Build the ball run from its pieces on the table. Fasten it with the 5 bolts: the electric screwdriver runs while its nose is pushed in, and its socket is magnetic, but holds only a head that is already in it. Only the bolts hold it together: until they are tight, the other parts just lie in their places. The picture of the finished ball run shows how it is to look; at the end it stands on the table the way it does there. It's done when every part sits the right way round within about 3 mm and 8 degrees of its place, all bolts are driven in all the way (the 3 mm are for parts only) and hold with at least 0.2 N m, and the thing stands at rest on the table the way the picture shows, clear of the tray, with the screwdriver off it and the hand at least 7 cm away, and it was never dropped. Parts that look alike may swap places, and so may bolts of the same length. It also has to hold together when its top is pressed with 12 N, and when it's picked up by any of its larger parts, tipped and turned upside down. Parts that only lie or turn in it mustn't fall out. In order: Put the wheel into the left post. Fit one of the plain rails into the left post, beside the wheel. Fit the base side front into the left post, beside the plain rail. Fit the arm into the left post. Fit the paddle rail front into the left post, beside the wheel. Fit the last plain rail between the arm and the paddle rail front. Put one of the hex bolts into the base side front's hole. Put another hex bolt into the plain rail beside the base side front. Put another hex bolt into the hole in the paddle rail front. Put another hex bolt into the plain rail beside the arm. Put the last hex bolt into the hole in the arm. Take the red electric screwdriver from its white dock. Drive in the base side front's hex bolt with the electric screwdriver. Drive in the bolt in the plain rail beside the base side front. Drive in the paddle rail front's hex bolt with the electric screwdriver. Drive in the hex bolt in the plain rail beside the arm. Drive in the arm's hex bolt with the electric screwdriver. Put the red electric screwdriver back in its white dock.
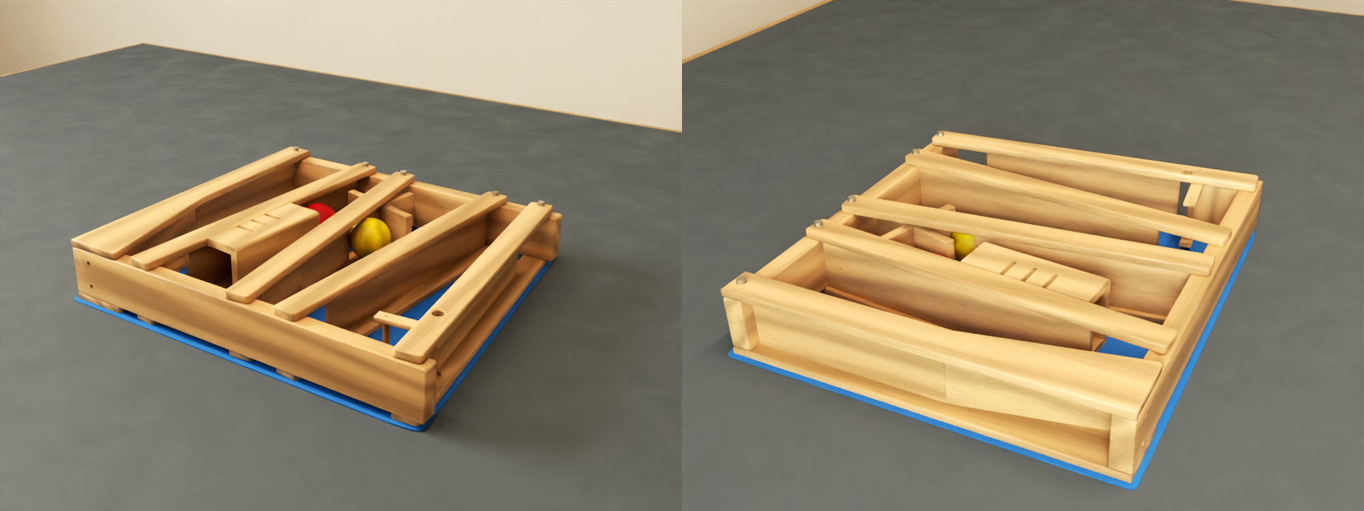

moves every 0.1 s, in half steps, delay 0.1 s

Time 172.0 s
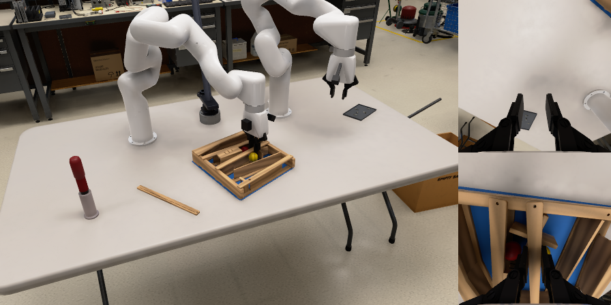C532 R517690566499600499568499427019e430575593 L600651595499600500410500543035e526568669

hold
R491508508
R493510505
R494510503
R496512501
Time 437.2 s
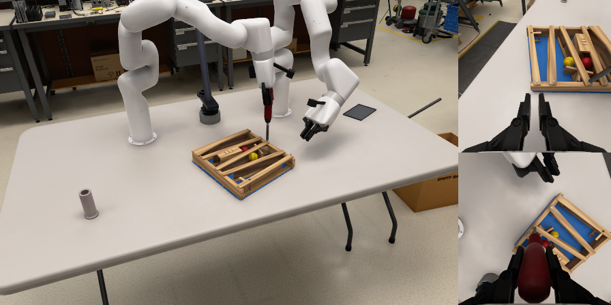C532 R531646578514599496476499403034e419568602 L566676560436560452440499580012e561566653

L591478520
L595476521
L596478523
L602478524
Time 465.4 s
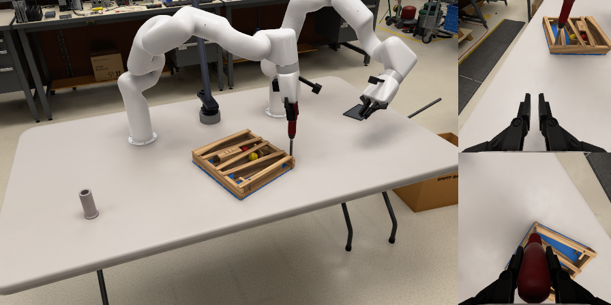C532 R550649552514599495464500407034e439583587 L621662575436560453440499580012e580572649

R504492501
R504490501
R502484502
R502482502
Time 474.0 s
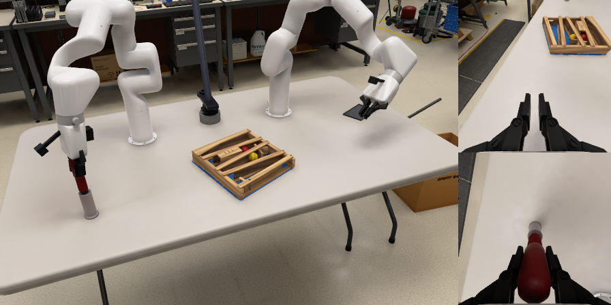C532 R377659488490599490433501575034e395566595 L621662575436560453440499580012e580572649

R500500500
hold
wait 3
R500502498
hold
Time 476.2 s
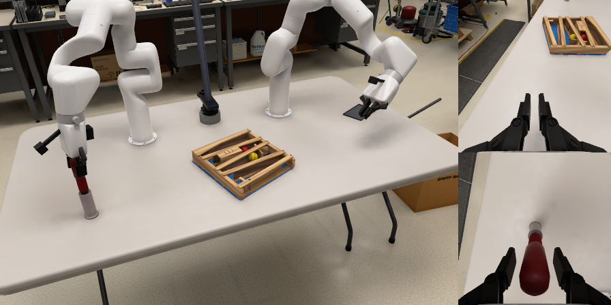C532 R377657488489599490434501575058e394566596 L621662575436560453440499580012e580572649

R500424498
R498432500
R500450502
R500468500
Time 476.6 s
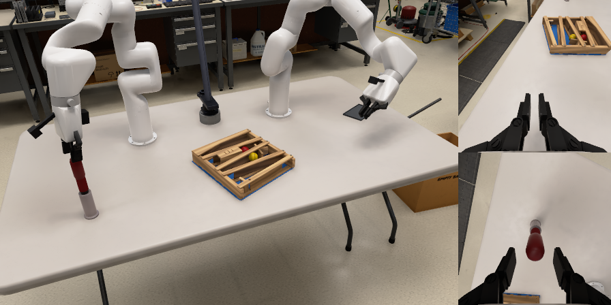C532 R377643488489599489434501575058e394565600 L621662575436560453440499580012e580572649

hold
R500498500
hold
hold
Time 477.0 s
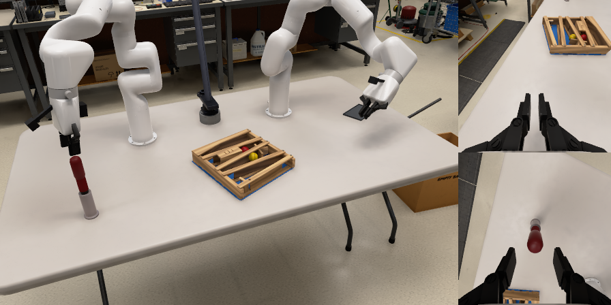C532 R377639488489599490434501575058e394565600 L621662575436560453440499580012e580572649

hold
hold
hold
hold
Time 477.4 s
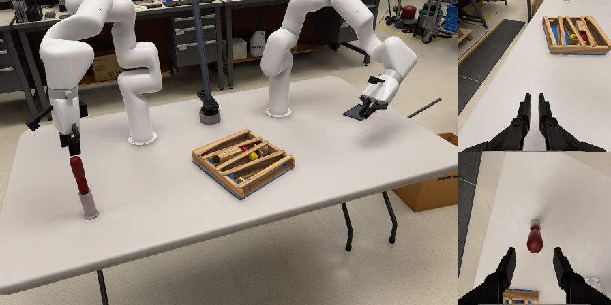C532 R377639488489599490434501575058e394565600 L621662575436560453440499580012e580572649

hold
hold
hold
hold
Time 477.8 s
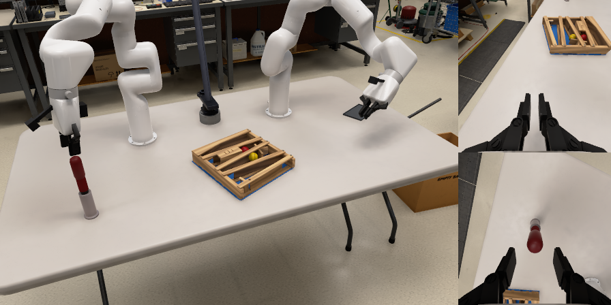C532 R377639488489599490434501575058e394565600 L621662575436560453440499580012e580572649

done
